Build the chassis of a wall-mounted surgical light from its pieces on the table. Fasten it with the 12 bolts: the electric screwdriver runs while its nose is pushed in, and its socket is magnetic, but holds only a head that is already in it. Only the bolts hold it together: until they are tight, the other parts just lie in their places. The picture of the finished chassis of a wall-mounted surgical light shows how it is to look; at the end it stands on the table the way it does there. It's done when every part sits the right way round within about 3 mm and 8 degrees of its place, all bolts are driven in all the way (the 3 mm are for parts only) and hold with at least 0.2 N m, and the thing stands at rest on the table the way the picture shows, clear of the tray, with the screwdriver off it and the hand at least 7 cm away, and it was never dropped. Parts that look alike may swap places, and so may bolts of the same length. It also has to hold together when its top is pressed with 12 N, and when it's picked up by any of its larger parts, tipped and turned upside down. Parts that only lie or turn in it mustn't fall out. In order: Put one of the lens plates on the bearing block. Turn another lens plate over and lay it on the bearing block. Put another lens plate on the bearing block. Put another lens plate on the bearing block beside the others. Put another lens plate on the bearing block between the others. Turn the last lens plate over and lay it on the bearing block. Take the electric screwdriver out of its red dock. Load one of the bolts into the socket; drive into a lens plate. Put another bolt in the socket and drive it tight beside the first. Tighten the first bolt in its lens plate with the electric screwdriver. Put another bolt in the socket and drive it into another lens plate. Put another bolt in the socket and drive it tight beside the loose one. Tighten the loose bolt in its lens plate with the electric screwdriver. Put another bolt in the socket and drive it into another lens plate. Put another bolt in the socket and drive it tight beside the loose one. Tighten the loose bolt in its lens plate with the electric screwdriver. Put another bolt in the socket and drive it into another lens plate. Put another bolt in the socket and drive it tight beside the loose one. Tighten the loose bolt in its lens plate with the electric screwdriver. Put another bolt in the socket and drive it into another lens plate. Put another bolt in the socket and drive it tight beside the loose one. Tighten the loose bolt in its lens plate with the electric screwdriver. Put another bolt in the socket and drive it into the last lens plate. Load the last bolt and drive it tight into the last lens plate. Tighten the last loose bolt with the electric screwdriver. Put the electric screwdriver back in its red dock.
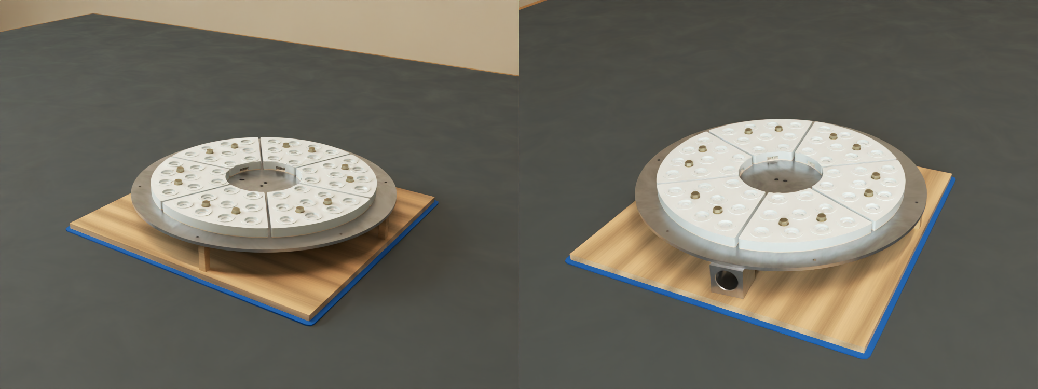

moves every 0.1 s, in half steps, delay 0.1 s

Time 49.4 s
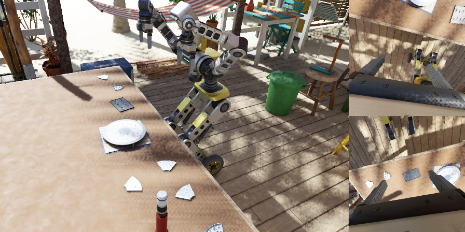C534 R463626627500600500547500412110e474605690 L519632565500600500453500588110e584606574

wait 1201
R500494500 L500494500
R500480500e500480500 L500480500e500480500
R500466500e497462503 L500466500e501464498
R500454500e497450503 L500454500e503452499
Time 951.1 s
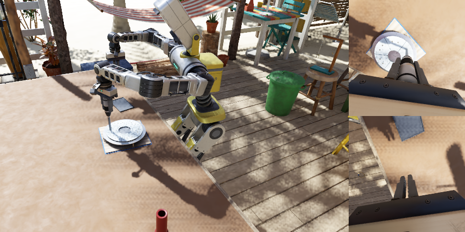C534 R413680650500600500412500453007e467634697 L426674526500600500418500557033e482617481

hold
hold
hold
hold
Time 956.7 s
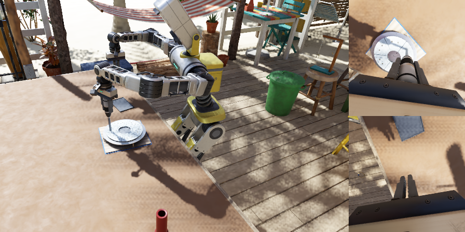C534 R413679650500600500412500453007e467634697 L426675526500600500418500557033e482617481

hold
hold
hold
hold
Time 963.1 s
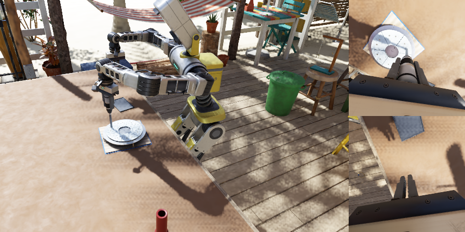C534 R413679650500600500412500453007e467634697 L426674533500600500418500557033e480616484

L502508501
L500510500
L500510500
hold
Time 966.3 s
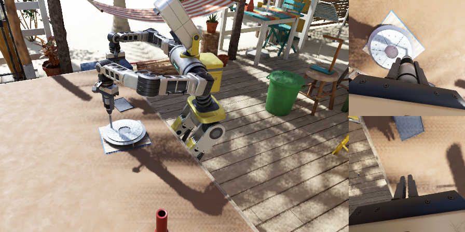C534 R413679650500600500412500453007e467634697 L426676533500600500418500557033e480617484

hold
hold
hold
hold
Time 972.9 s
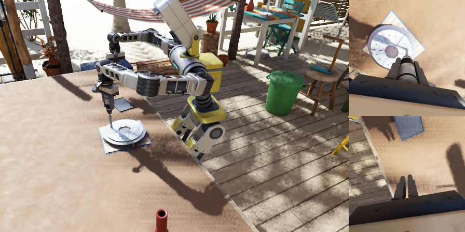C534 R413680650501600500412500453007e467634697 L426675533500600500418500557033e480616485

L500458500
L500448500
L498438499
L498430499
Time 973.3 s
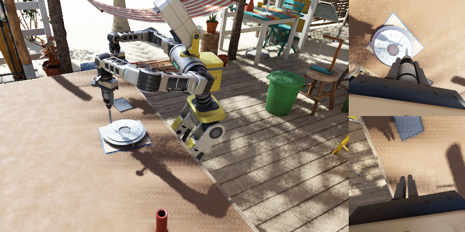C534 R413680650500600500412500453007e467633697 L426664532500600500418500557033e481610486

L500430500
L501438503
L501450503
L500462500
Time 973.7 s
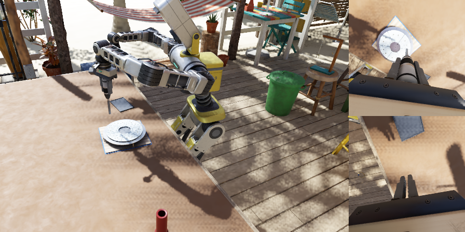C534 R413680650500600500412500453007e467633697 L426650533500600500418500557033e482605488

L500474500
L500484500
hold
hold
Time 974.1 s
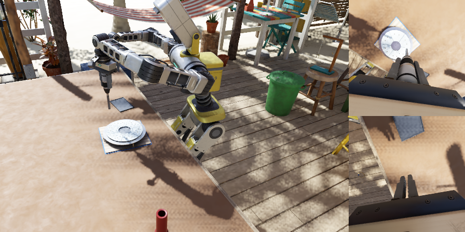C534 R413679650500600500412500453007e467633697 L426645533500600500418500557033e482603489

hold
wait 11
B499500501
R498500495 L502498494 B493500509
R490500481502496501500 L509498482500496500500 B481500523
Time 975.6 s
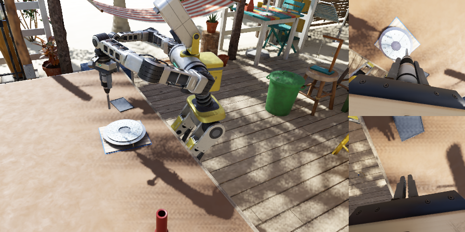C534 R413680648501600500412500452007e466633696 L427646532501600500418500557033e484603488

R485498462501490503500 L519496467500490500500 B469499539
R483496449499488502500 L529496458500488500500 B459498551
R482498446500488500500 L529498458500490500500 B451497561
R488500453500490500500 L527498463500490500500 B446497567
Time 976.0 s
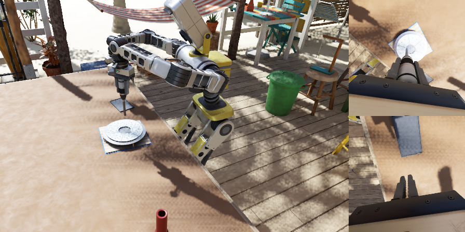C534 R418680625500600500426501433007e459634684 L458646515501600500407500537033e521604482

R495500464499494502500 L525496475500492500500 B444497570
R498500478499496502500 L516496487 B445496568
R498500495 L503498497 B449496564
R498500512500502500500 L491498507 B456497556
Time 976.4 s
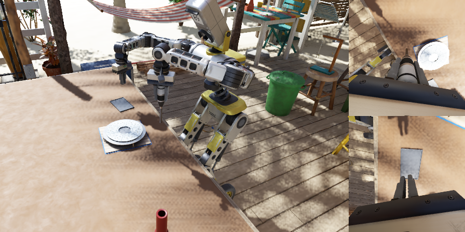C534 R435680604500600500444500417007e460634671 L501646507500600501401500513033e569605488

R497500525500504500500 L479498515500504500500 B465499545
R496502537498508499500 L471498521500508500500 B476500531
R495502552498510499500 L462500526500510500500 B488500515
R495502556500512500500 L457500528500512500500 B502499508
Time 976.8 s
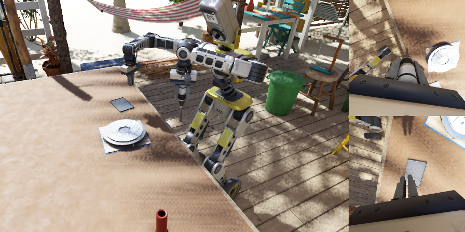C534 R443679606500600500448499415007e466634674 L514645511500600501400500508033e583604499

R496502539 L466500521 B516500517
R496502499501500498500 L496500499500500500500 B529501534
R501500460503492499500 L526502476500492500500 B540502549
R504500446502488501500 L539500472502488501500e539496487 B549503559
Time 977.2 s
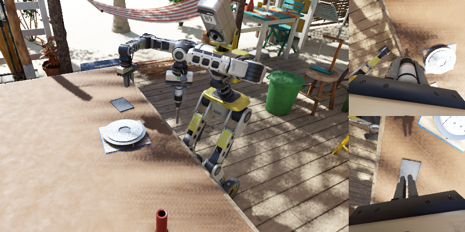C534 R436680587500600500455500410007e453634656 L514646498500600500400500500033e584604492

R505500453500490500500 L535498481502490501500 B553503565
R504500467500494500500 L526498489500494500500 B553503565
R504498484 B549503560
R500498504 L497498501 B541503551
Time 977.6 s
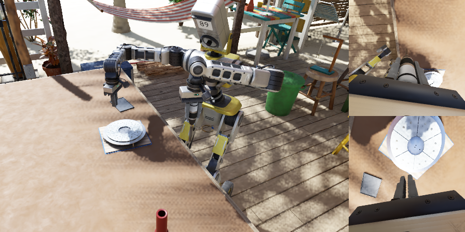C534 R430680534500600500479500402007e430634606 L527646468499600500403500475033e598604477

R495500524500504500500 L483496506501504498500 B530502538
R488500542500510500500 L467496513500510500500 B517500521
R478498558498514499500 L453496516498512499500 B506500504
R475498565498514499500 L445496520498514499500 B502500488
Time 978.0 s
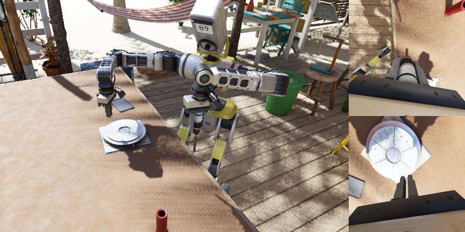C534 R427680524500600500480500402007e425634596 L525646459500600501404500474033e595604472

R479500565500514500500 L445496520500514500500 B505500475
R482502557500512500500 L447500516500514500500 B510499463
R484502552500512500500 L453500516500512500500 B514499452
R489500550500510500500 L459498518499510502500 B517499442
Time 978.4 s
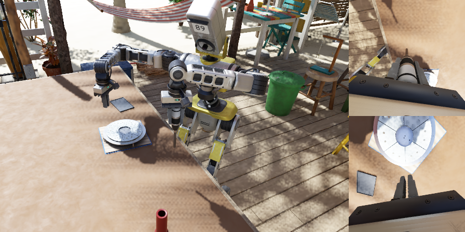C534 R417680549500600500460500408007e430634619 L500646465501600501400501494033e570604468

R495498545500510500500 L466498517499510502500 B518499435
R498500538500508500500 L473500515500508500500 B520499430
R499500530500506500500 L481498516500506500500 B520499426
R501500520501504498500 L487498512500504500500 B520499426
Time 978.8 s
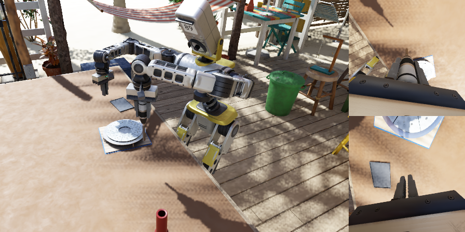C534 R411680580500600500437499423007e443633644 L468646476501600501402500522033e537604464

R502500511 B520499428
R500500500 L501498498 B519499433
R498500489502498501500 L505498493499498502500 B517499439
R495500481502496501500 L511498487499496502500 B514499448
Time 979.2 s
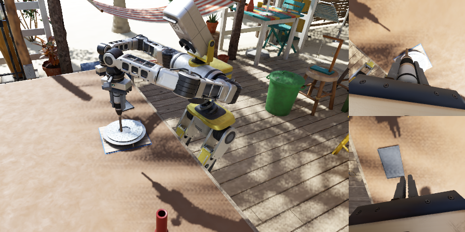C534 R411680603500600500422500438007e455633659 L444646490500600500409500542033e510604463

R491500473500494500500 L517498479500494500500 B511499459
R487500463500490500500 L522498472500490500500e524494477 B508499471
R485500456500490500500 L524498466500490500500 B504500484
R485498451500490500500 L527498463500490500500
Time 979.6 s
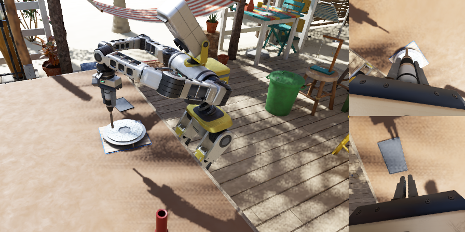C534 R409680606500600500420500440007e455634660 L438646492500600500411500545033e502604459

R486498454500490500500e466496472 L526496465500490500500
R490498466499492502500 L518496475500492500500
R493502484 L509500488
R498502495 L503500497
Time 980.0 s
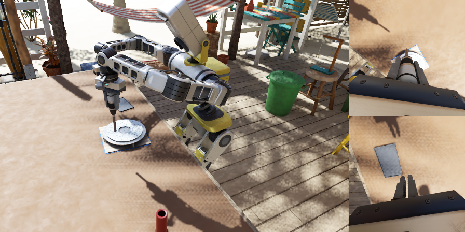C534 R407680598500600500423500436007e450633656 L443646486500600500408500540033e506603454

hold
hold
L500498500
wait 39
L504498495
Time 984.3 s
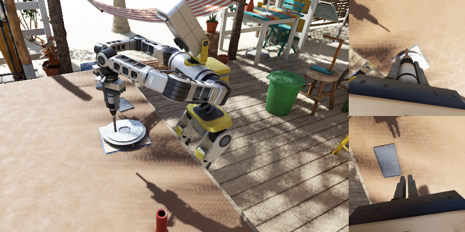C534 R406680598500600500423500436007e449633656 L443646486500600500408500540033e506603454

L509498488
L514498475
L521498463500498500500
L528498451
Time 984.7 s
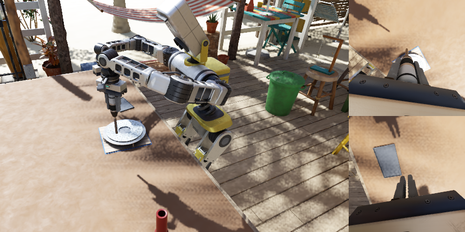C534 R406680598500600500423500436007e450633656 L446646481500600500408500539033e510604451

L535498438500498500500
L541498428500496500500
L546498419
L547500417500496500500
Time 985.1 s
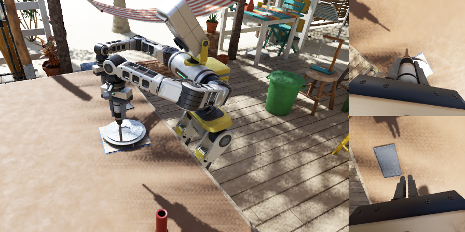C534 R406680598500600500423500436007e450633656 L454646465500600500407500538033e521606442

L547500417e559508469
L546500415499498497500
L548500415498496499500
L548502415500496500500
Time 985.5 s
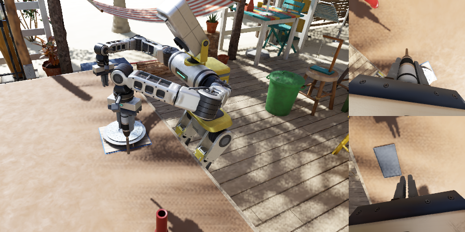C534 R406680598500600500423500436007e450633656 L465646447500600500406500535033e534609436

L549500416500496500500
L549500416
L548498415500498500500
L547500417500496500500e539506494
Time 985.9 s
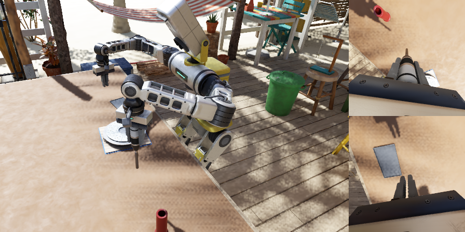C534 R406680598500600500423500436007e450633656 L476646428500600501406500533033e545613432

L549500418
L549498418498496499500
L549500418
L545504421500498500500
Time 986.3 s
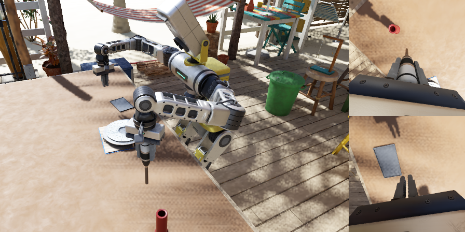C534 R406680598500600500423500436007e450633656 L486647410500600500405500531033e551615431

L541506428500496500500
L535510438
L528512449
L521512463
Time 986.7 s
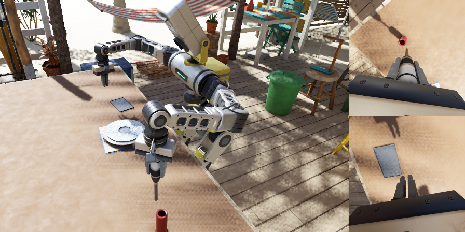C534 R406680598500600500423500436007e450633656 L495649396500600501404500529033e553616431

L516512476498498499500
L509510488
L501508496
L498504499
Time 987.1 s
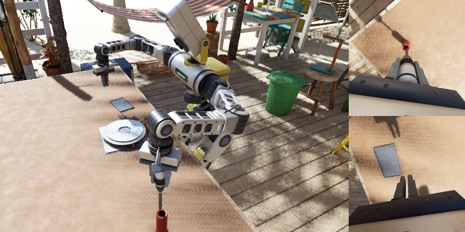C534 R406679598500600500423500436007e450633656 L497652392500600500404500528033e554618431

hold
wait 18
L500500500
L502502501
L504506501
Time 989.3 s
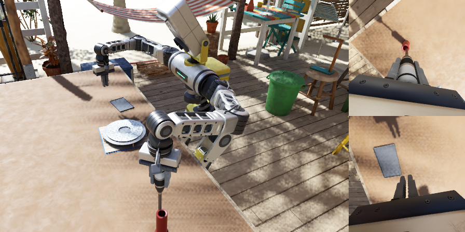C534 R406680598500600500423500436007e450633656 L497653392500600500404500528033e554618431

L504514500
L505522498
L505534498
L504544500
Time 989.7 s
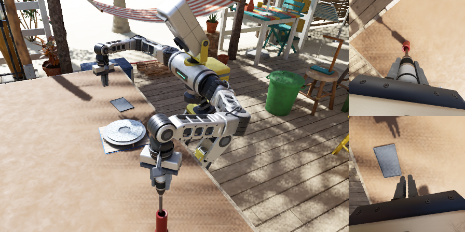C534 R406680598500600500423500436007e450633656 L498657392500600500404500528033e556620430

L502552501
L502558501
L502560501e511512500
L502558501
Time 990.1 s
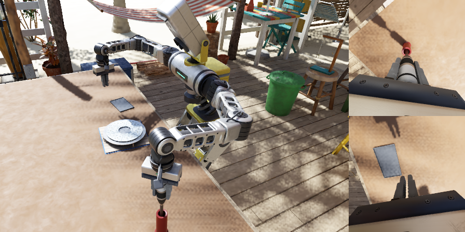C534 R406680598500600500423500436007e450634656 L498669392501600500404501528033e559624430

L500548500
L500538500
L500528500
L499518502
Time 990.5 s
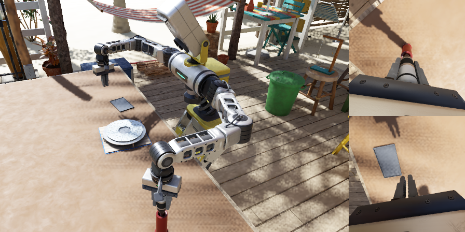C534 R406679598500600500423500436007e449634655 L498680392501600500404501528033e559626430

L499512502
L502508501
L502504501
L500502500
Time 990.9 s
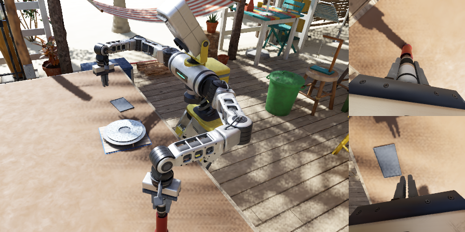C534 R406680598500600500423500436007e449634655 L498683392500600500404500528033e560627430

hold
hold
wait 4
L500500500500500500529
hold
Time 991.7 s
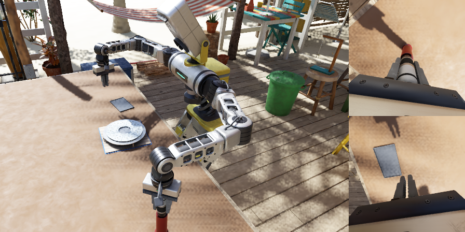C534 R406680598500600500423500436007e449634655 L498683392501600500404501528033e559627430

hold
L500500500
hold
L500492500
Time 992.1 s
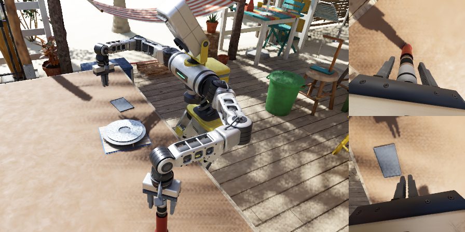C534 R406680598500600500423500436007e449634655 L498683392501600500404501528062e559627430

L500480500
L501462498
L501448498
L500434500
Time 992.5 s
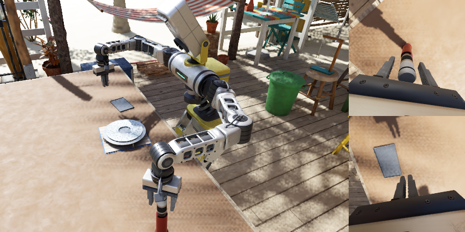C534 R406680598500600500423500436007e449634655 L498675392500600500404500528062e559625430

L500424500
L500426500
L500438500
L500456500
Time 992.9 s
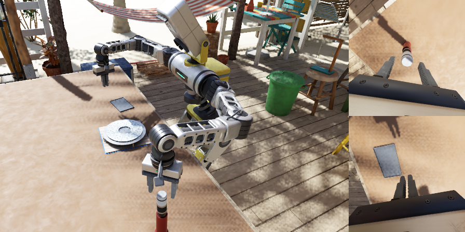C534 R406680598500600500423500436007e449634655 L498660392500600500404500528062e557621430

L500472500
L500486500
hold
hold
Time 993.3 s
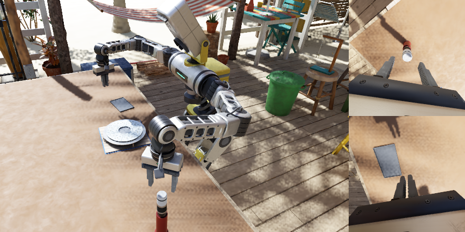C534 R406680598500600500423500436007e449634655 L498656392501600500404501528062e556619430

hold
hold
hold
hold
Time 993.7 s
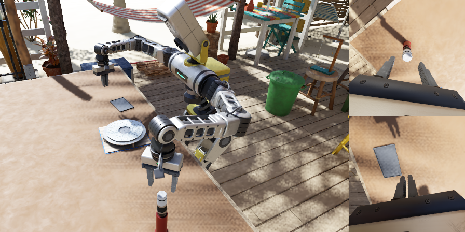C534 R406680598500600500423500436007e449634655 L498656392501600500404501528062e556619430

hold
hold
hold
hold
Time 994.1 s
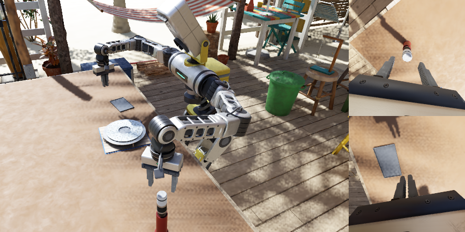C534 R406680598500600500423500436007e449634655 L498656392501600500404501528062e556619430

done
